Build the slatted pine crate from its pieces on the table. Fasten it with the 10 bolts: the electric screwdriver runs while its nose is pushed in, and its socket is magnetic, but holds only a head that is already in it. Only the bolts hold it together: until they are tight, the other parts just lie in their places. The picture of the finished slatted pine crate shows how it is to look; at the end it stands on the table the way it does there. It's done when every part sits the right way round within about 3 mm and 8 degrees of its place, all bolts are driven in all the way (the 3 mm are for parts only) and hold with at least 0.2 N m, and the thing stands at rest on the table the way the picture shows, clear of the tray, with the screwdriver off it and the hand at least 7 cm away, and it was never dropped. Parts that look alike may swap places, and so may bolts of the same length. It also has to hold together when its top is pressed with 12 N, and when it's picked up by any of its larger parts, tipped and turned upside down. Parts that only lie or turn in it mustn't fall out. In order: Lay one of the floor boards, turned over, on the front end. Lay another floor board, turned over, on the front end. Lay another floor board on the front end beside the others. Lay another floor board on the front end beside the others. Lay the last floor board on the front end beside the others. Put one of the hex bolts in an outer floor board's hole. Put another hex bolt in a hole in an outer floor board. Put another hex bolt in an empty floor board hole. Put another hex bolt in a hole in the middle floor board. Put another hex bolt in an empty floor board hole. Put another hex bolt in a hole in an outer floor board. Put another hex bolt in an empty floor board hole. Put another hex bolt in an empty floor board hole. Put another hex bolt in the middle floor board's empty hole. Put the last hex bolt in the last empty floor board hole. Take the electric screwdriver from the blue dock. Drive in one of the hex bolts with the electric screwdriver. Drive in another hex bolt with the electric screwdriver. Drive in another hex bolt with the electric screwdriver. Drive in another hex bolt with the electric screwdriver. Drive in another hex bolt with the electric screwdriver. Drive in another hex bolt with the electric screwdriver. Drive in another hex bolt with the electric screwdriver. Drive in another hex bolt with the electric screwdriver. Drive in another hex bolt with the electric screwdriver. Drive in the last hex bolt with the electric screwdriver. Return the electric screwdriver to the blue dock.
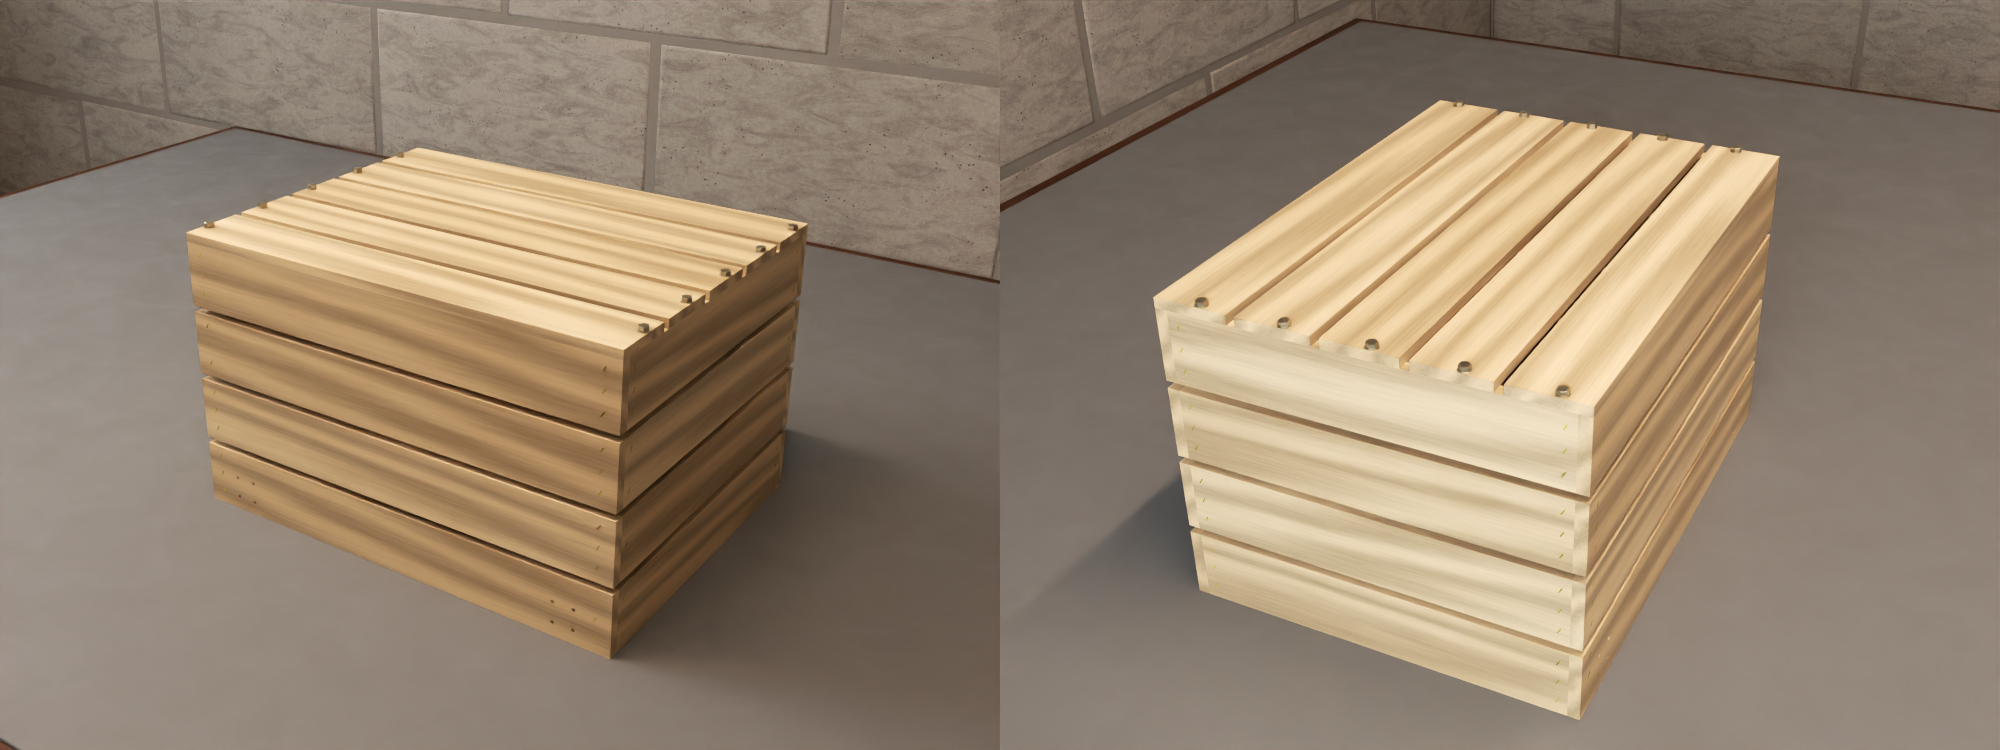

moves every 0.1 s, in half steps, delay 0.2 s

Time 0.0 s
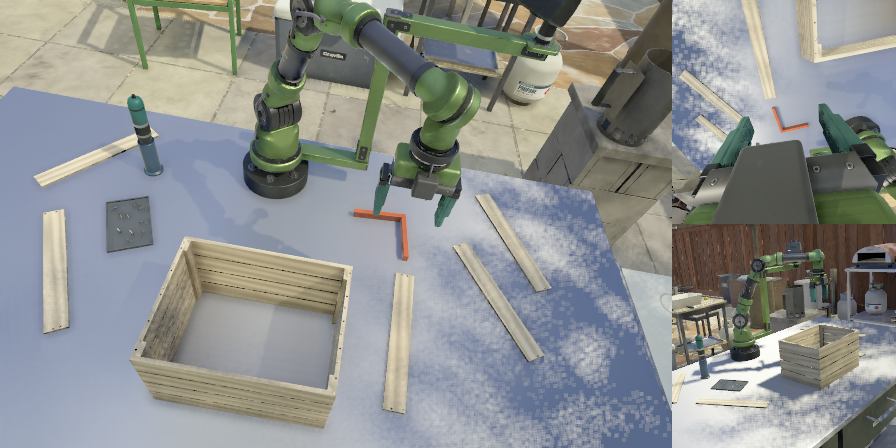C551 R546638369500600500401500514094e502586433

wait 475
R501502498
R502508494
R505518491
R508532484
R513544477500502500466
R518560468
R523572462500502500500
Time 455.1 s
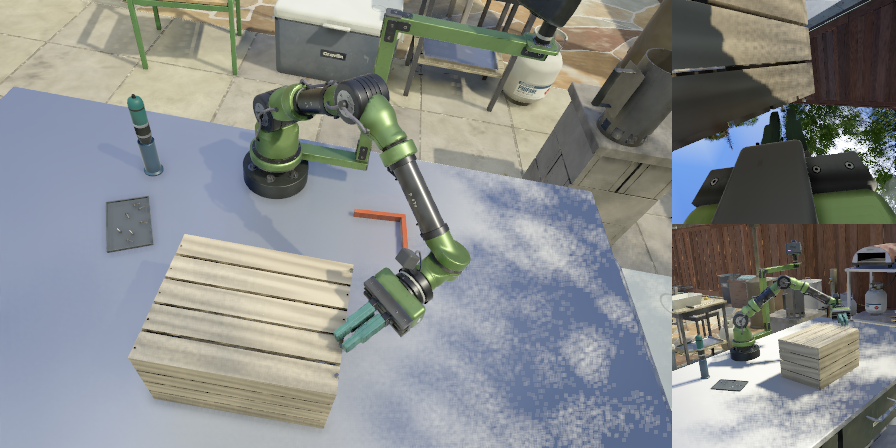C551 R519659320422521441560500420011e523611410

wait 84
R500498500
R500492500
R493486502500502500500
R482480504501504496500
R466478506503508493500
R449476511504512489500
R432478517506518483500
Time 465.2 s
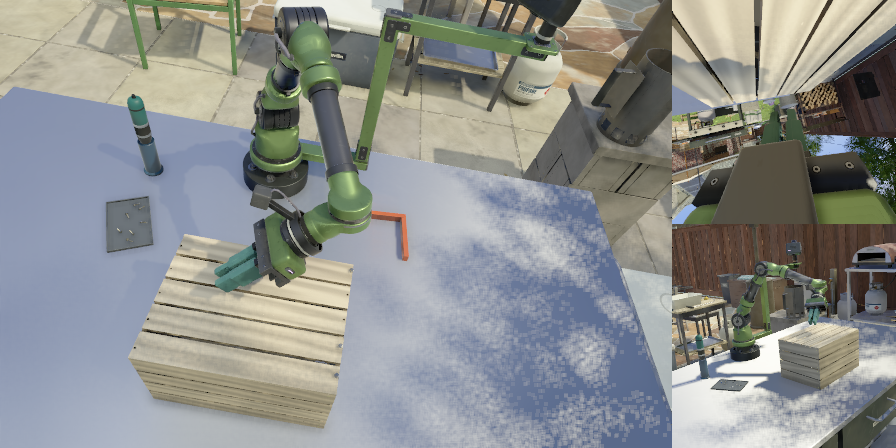C551 R470648339423560481518491402011e496590421

R420490571499528474500
R422494571498528476500
R426502573496528475500
R429516570496528475500
R431528566496528475500
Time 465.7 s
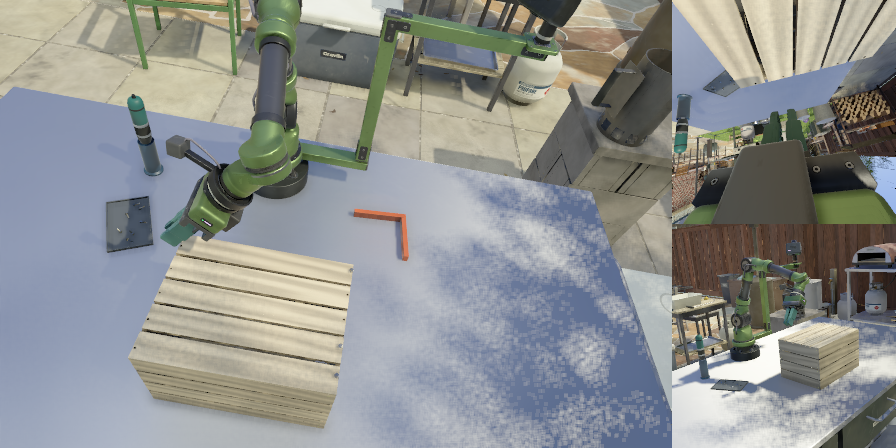C551 R448646358436577498490489401011e486584433

R432540562495528474500
R433552560494528476500
R435560559494528476500
R437562560492530476500
R440562563489530477500
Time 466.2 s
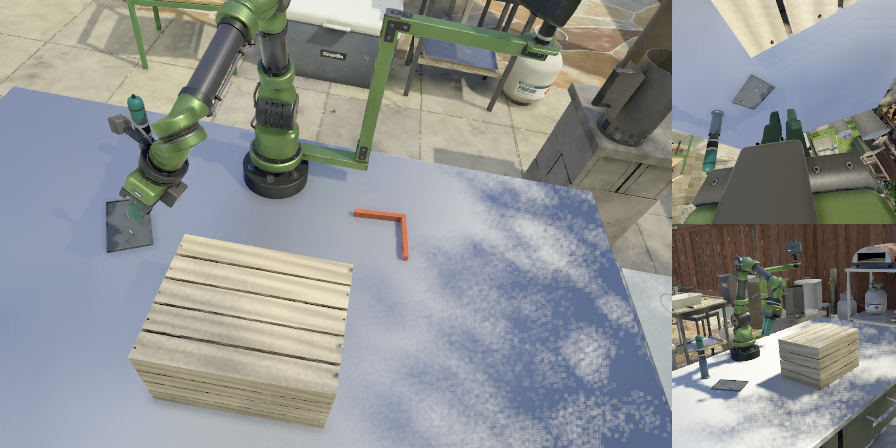C551 R429656375457590508462490408011e481582440

R441562566489528477500
R445562567489528477500
R451562569489528479500
R454562572489528479500
R456562573486528480500
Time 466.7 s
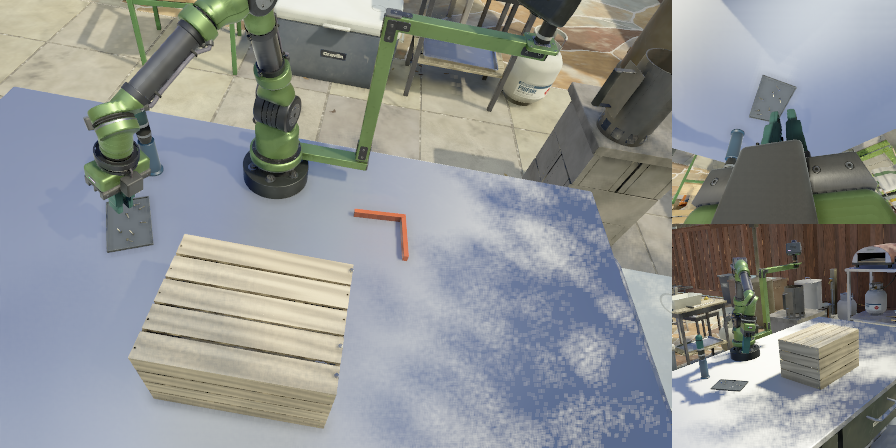C551 R414673393480598508437493423011e474583439

R461564569488526481500
R471564562489524483500
R478558547492518488500
R485548535493514491500
R492536522496508494500
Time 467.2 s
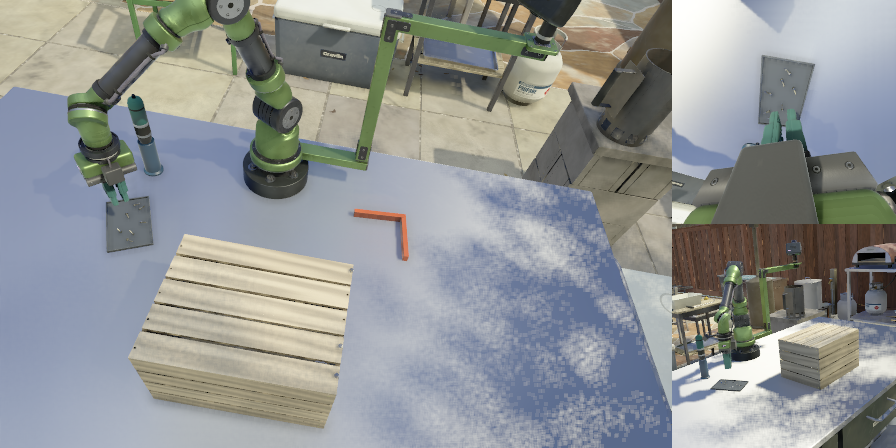C551 R404690411499600499419499441011e462586437

R496526511
R499514504500502500500
R500506500
hold
hold
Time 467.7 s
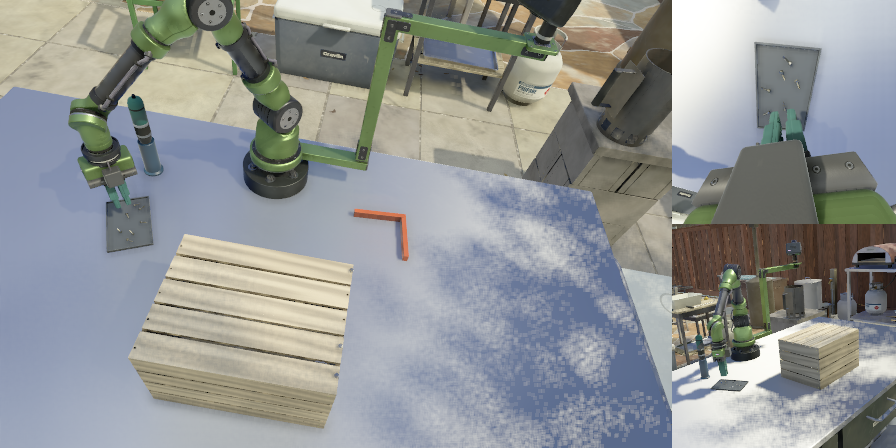C551 R402698415502600496416500445011e456589436

hold
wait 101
R499506504
R495514509
R493528514
R489538519
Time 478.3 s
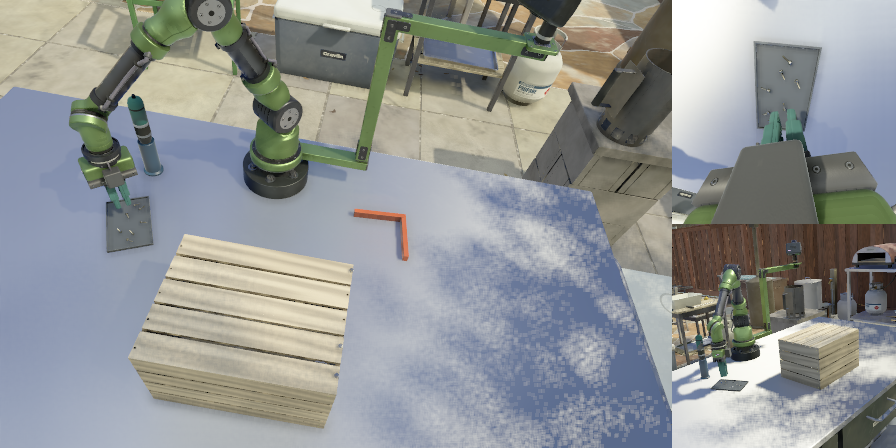C551 R402699415502600496416500446011e456589436

R489536517
R494530511
R499522504
R499518502
R500514500
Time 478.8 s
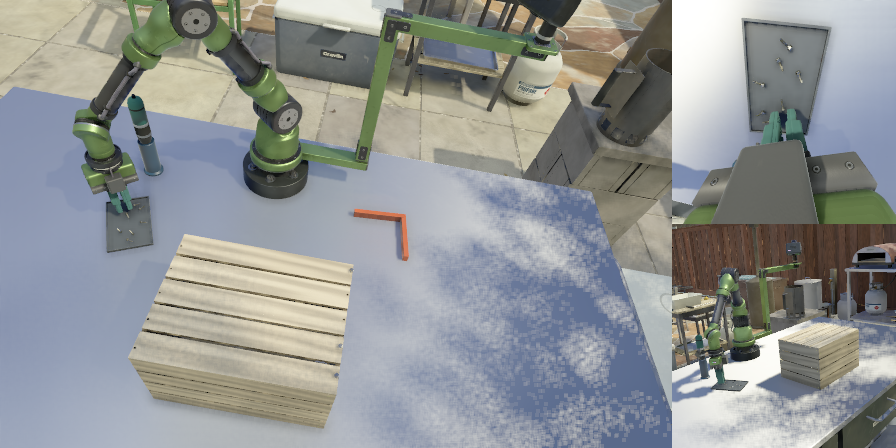C551 R400707419502600497416500445011e450592434

R500512500
R500508500
R500504500
hold
hold
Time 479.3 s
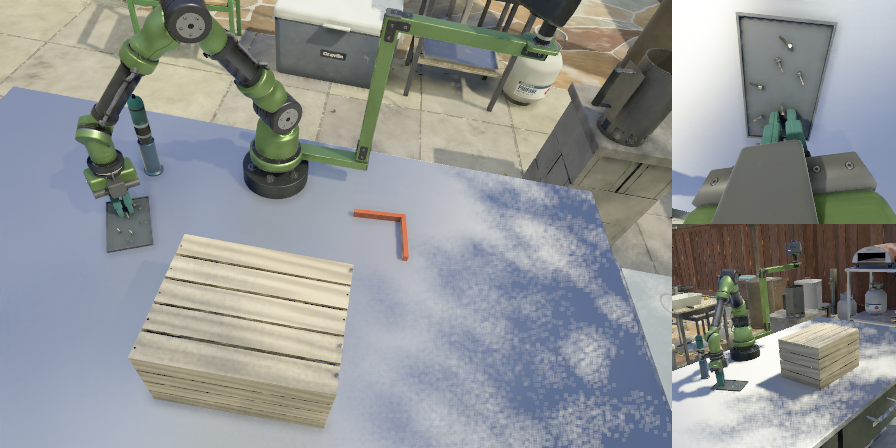C551 R400710419502600497416500445011e447594433

hold
hold
hold
hold
hold
hold
hold
hold
hold
hold
hold
hold
hold
R500502500500500500489
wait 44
R500498500
R500494500
R501484496500498500500
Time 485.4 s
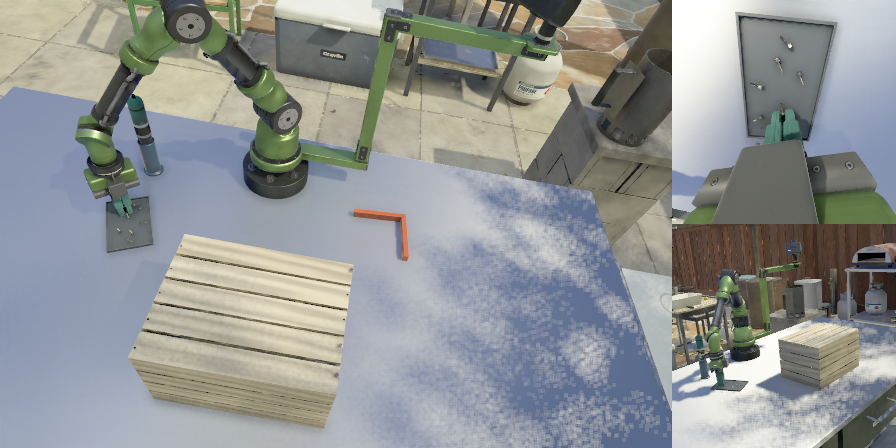C551 R400710419502600497416500445006e447594433

R502470490501496503500
R503460480504494506500
R507450464506490507500
R511444448509484510500
R516442434512480513500
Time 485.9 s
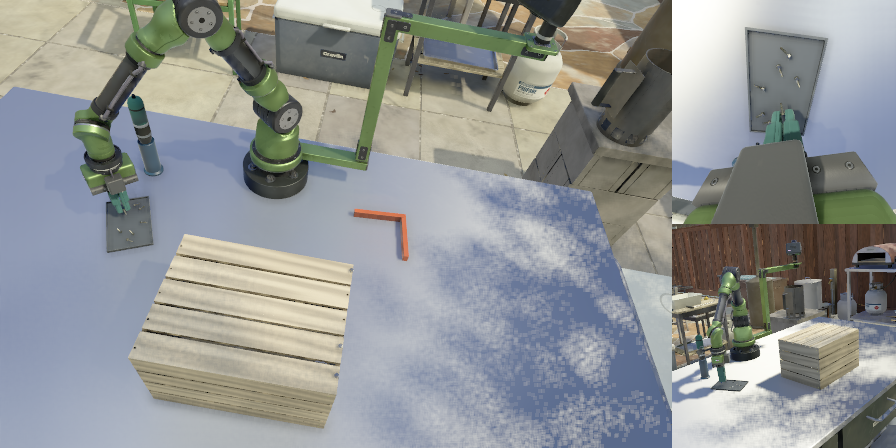C551 R400703416500600499418499443006e452591434

R522442423513476516500
R526442418513474518500
R531444418513474518500
R535444419513474518500
R539442419512474519500
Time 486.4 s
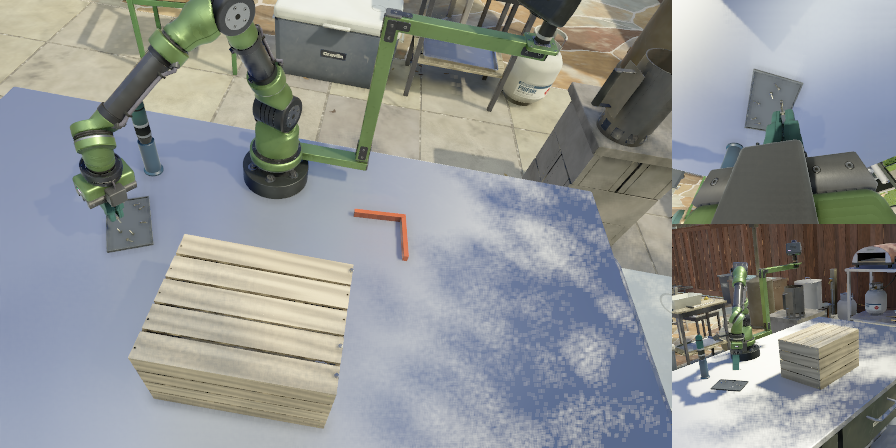C551 R406687396485599508432496426006e465587431

R541442419509474521500
R545444421509474521500
R550446425509474521500
R553448428509474521500
R556446431508476520500
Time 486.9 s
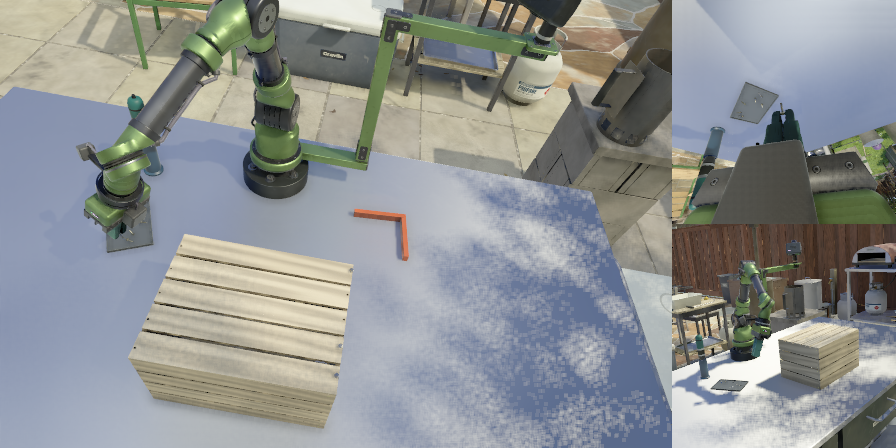C551 R417672375465593512453493412006e475586428

R559446433508476520500
R562448436507474522500
R566450439504474523500
R570450443504474523500
R574452444504474523500
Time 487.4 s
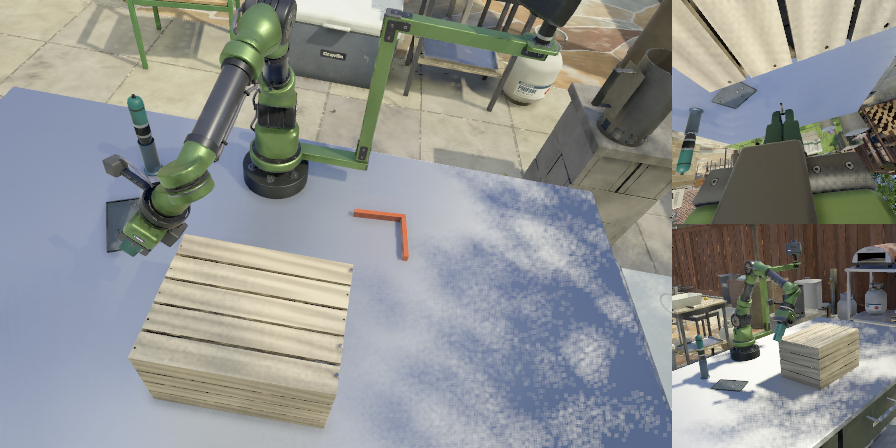C551 R433657357445583507477493403006e483587425

R576458445502474522500
R578466446502474522500
R584474448500476522500
R588484452500476523500
R593492456500474523500
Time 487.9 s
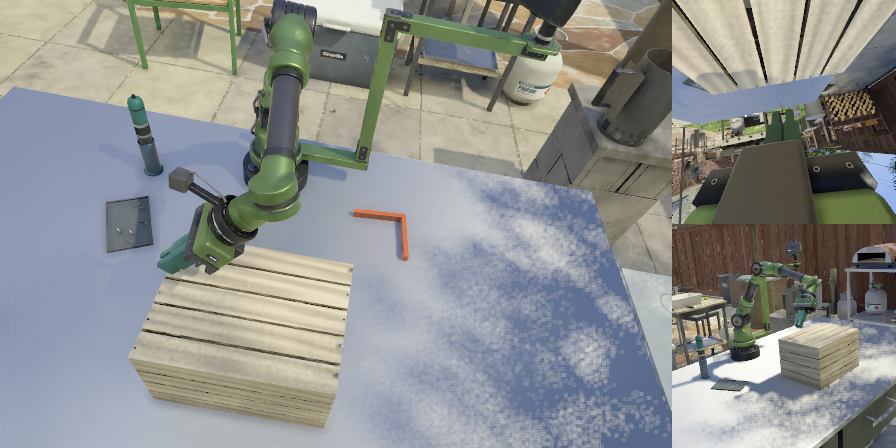C551 R453646342428569494502493400006e492589422

R596500459498474523500
R599504462496476522500
R600506467496476522500
R602506472496476522500
R603504477496476522500
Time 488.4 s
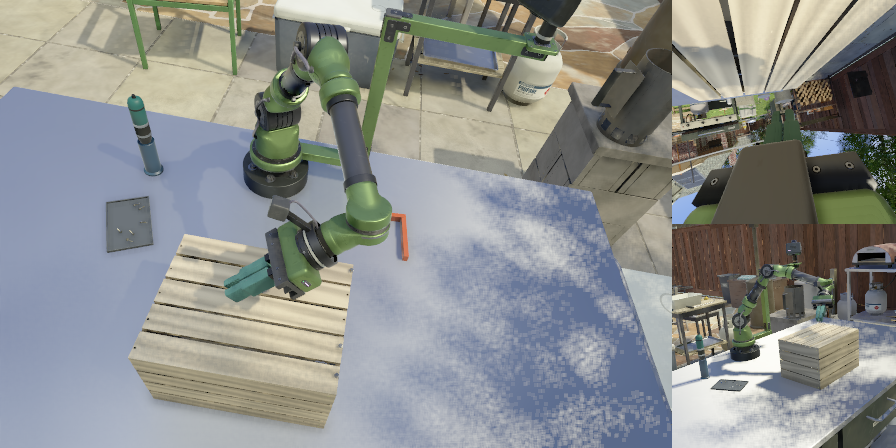C551 R479645331419553475526495404006e504594418

R603504483494476521500
R601504487492476521500
R600506490492476521500
R594510495493478519500
R582516499494482517500
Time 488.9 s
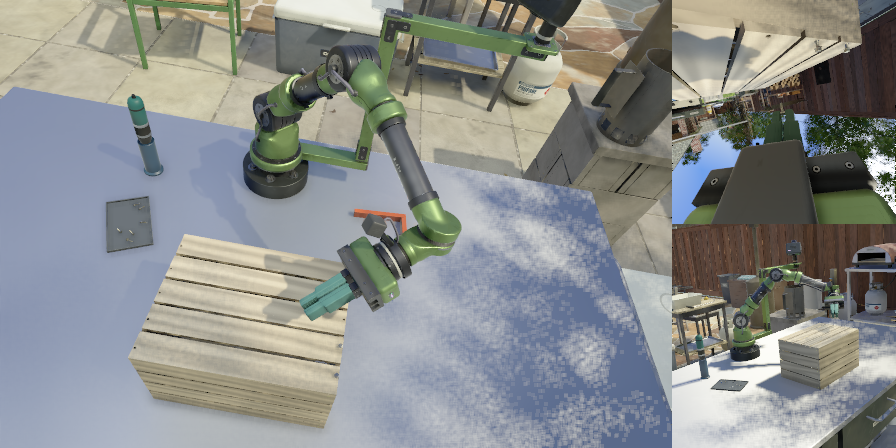C551 R507646325418534455547497412006e518601417

R562522500495486513500e526524495
R543524499495490509500
R526524499496494505500
R513520500499496502500
R502514501
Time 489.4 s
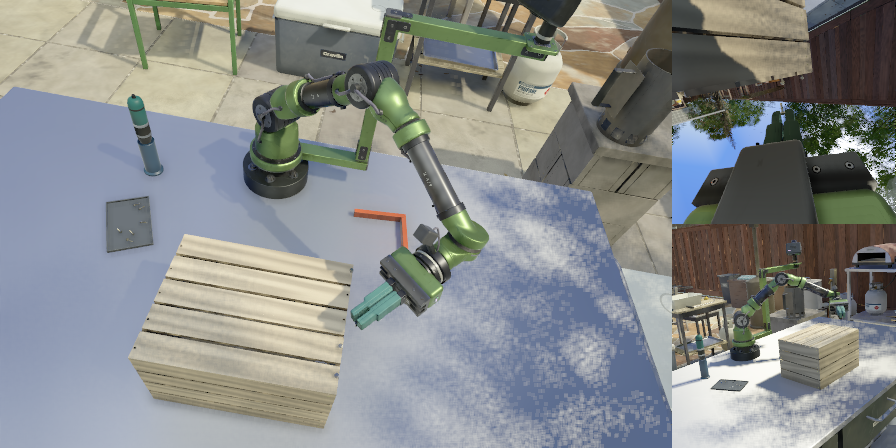C551 R525651325421521442559499419006e528608417

R500508500
hold
hold
hold
hold
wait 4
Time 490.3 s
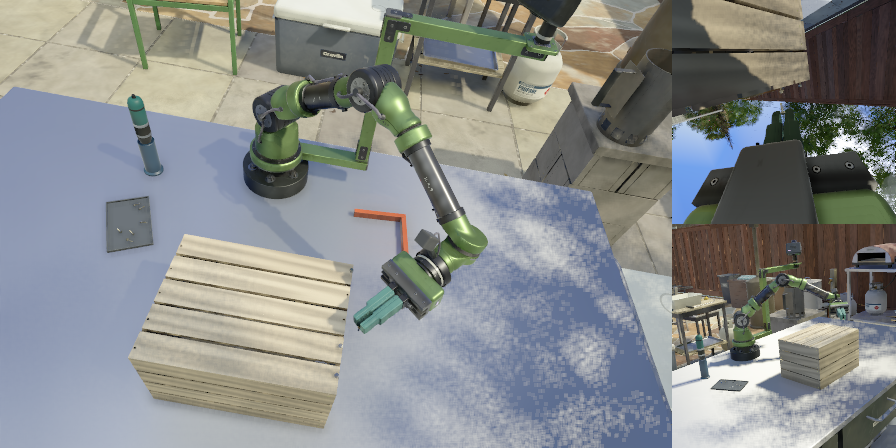C551 R526654325422521441560500420006e529609416

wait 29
R496502505
R491504512
R487506519e487484506
R479510526
R478512526e480480503
R485512518
R492510510
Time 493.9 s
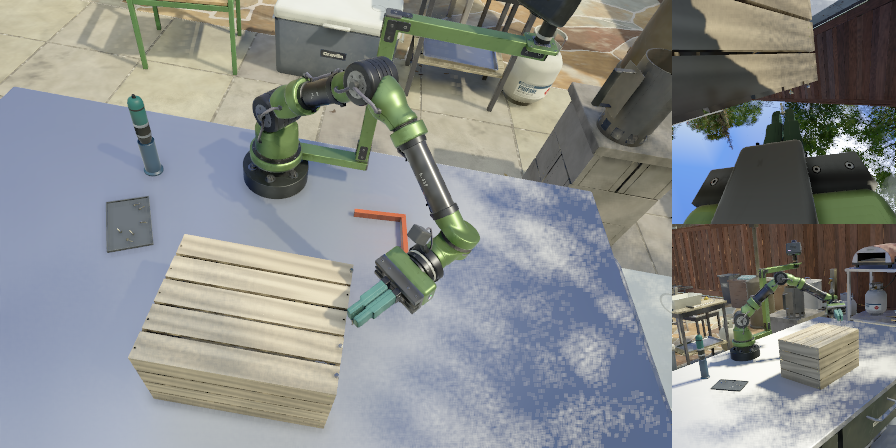C551 R523655329422521441560500420006e527606418

R499510504
hold
R500506500
hold
R499502502
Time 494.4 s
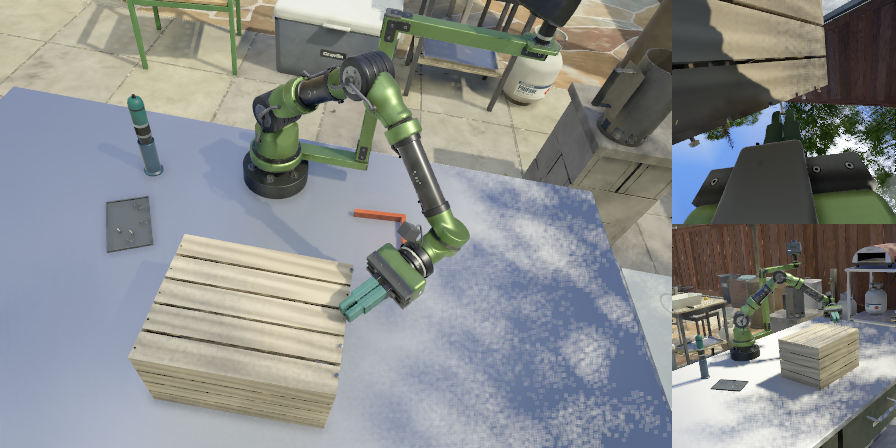C551 R521658331422521441560500420006e525605418

hold
R499500497
R501502496
R504502500
R504500501
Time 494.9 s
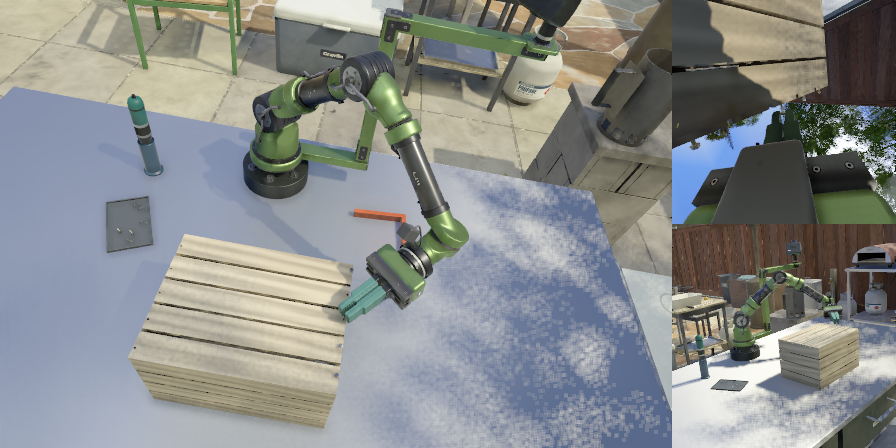C551 R520658331422521441560500420006e525605418

R499500504
hold
R499500497
hold
R503500499
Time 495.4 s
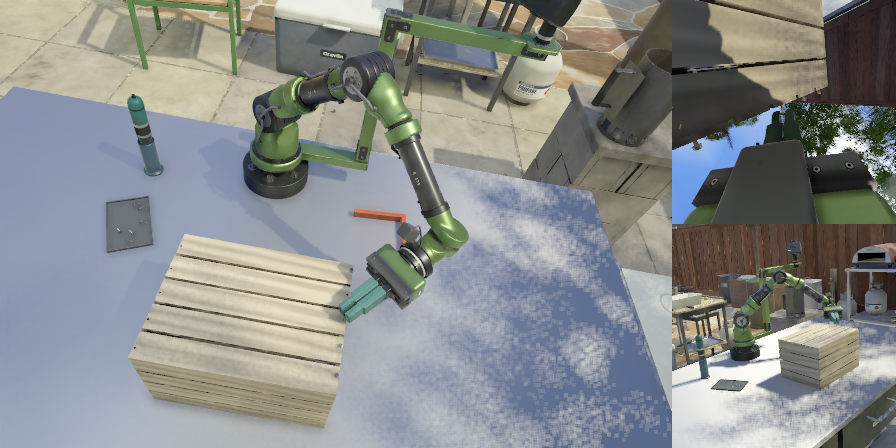C551 R521658332422521441560499420006e525605418

hold
R502502501
R500502500
R500502500
hold
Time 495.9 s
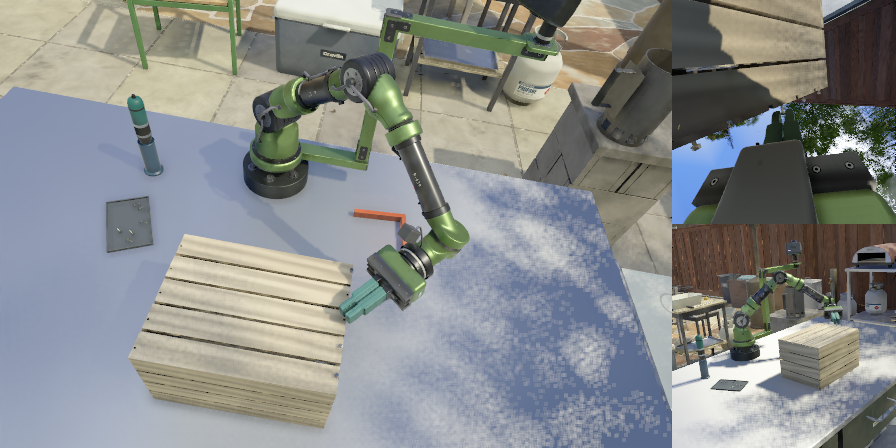C551 R521659331422521441560500420006e525605418

hold
hold
hold
hold
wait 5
R500502500500500500514
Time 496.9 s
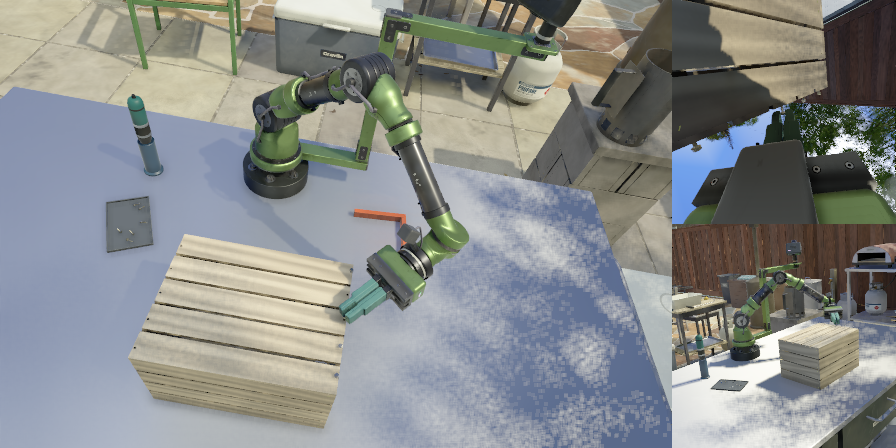C551 R521659331422521441560500420006e525605418

R500502500500500500505
hold
hold
hold
hold
hold
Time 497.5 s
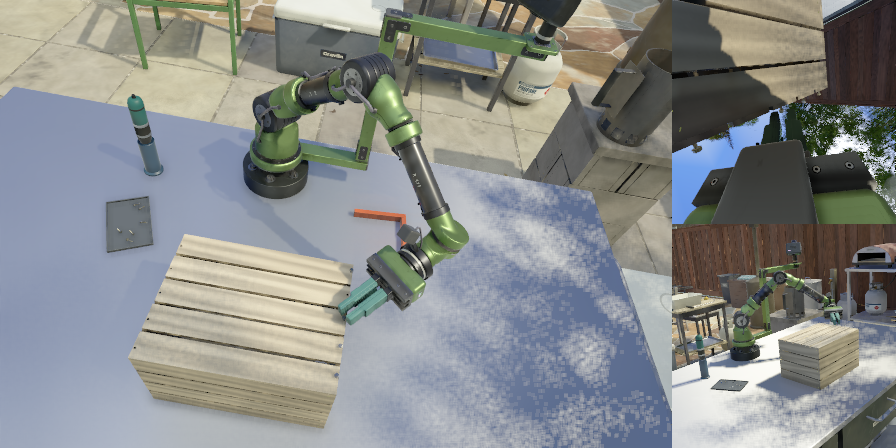C551 R521659331422521441560500420011e525605418

hold
hold
hold
hold
hold
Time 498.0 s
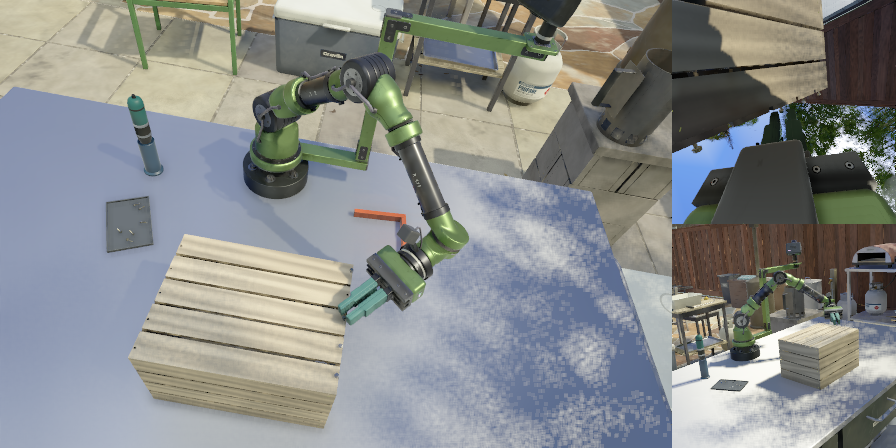C551 R521659331422521441560500420011e525605418

hold
hold
hold
hold
hold
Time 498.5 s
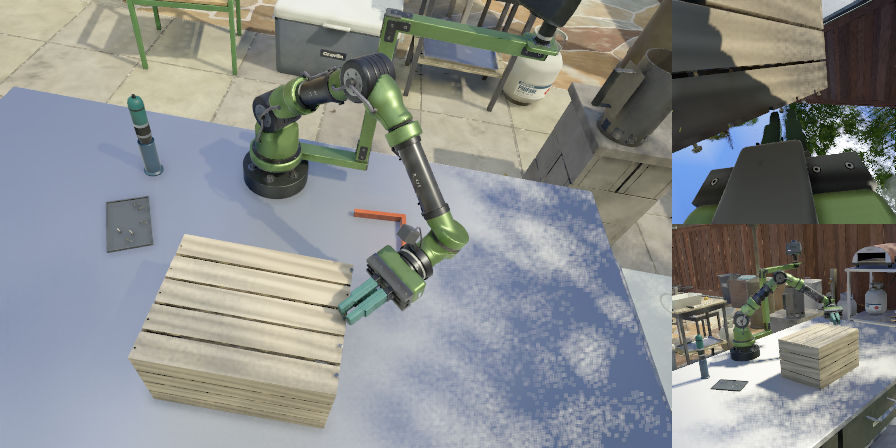C551 R521659331422521441560500420011e525605418

hold
hold
hold
hold
hold
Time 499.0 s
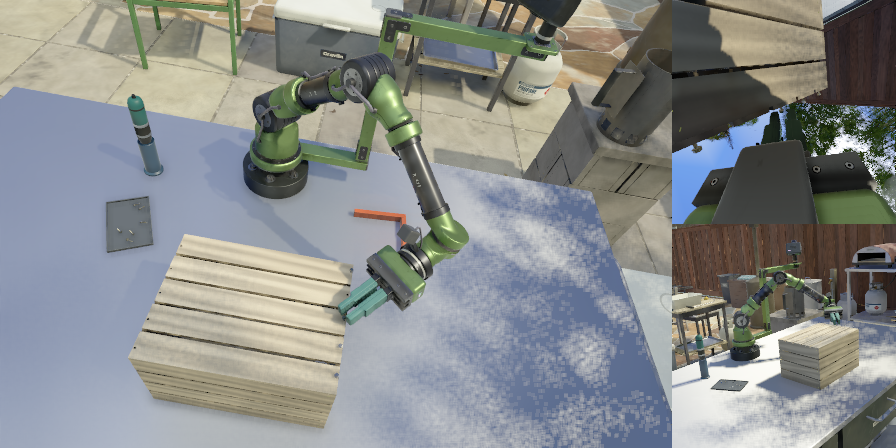C551 R521659331422521441560500420011e525605418

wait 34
R499498502
R497492501
R496486500e490494498
R487482500503502499500
R474480501505506498500
R457476501507508494500
R437476502508512490500
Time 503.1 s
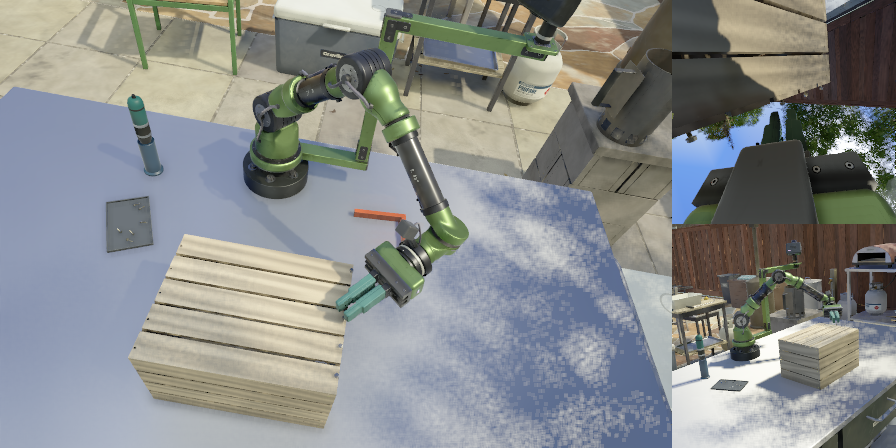C551 R519656332421522442559500419011e523604418

R419480506512516485500
R409484509515518484500
R403486513515518484500
R399488518513518481500
R400490522513518481500
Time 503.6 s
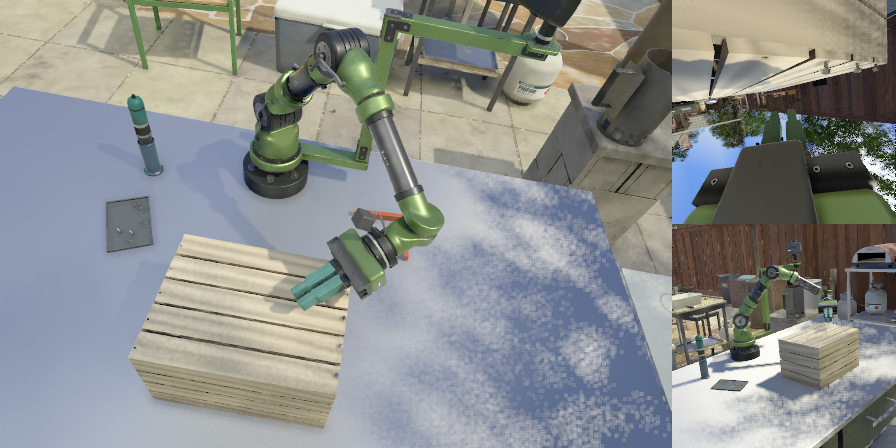C551 R499650333418536456548503412011e513596419

R400490527513518481500
R403490532511518481500
R403490536510518480500
R405490541510518480500
R406488546508518478500
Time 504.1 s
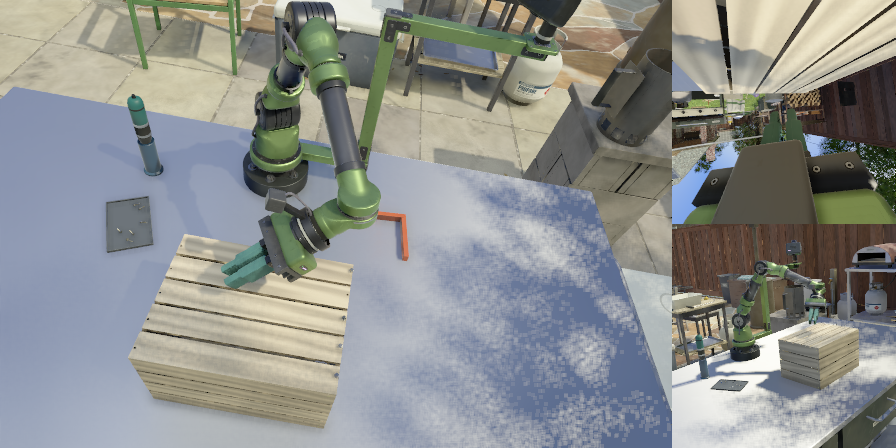C551 R472648340420555475534506406011e499589424

R411490550507518477500
R415494551506518479500
R418504553506518479500
R424518555504518478500
R431534553504516478500
